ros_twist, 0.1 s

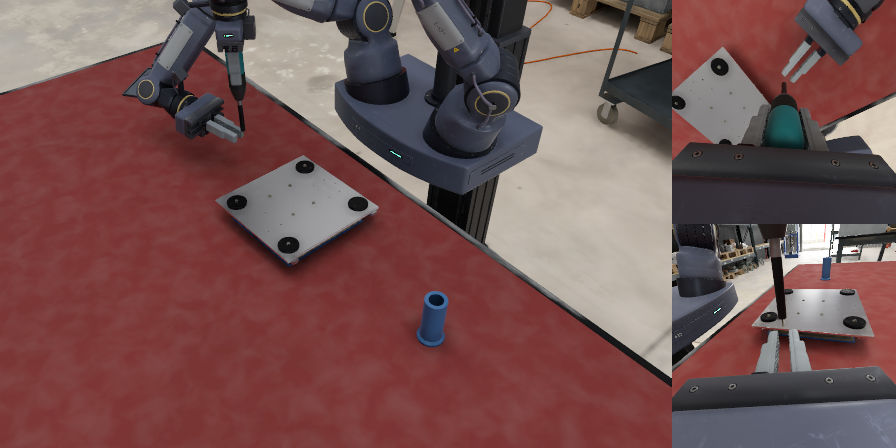R 485 -129 94, -34 92 -17, 94 35 0, 12. L 476 -106 248, 0 0 -100, -58 -81 0, 35. Base. Camera 1029 912 872, -46 -58 -67, -79 62 0

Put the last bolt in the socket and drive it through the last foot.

right_twist: {linear: {x: 0.018, y: -0.076, z: 0.000}, angular: {x: -0.49, y: -0.17, z: 0.00}}
right_gripper: {position: 0.012}
left_twist: {linear: {x: -0.037, y: 0.099, z: 0.033}, angular: {x: 0.00, y: 0.00, z: 0.00}}
left_gripper: {position: 0.001}
cmd_vel: {linear: {x: 0.000, y: 0.000}, angular: {z: 0.00}}
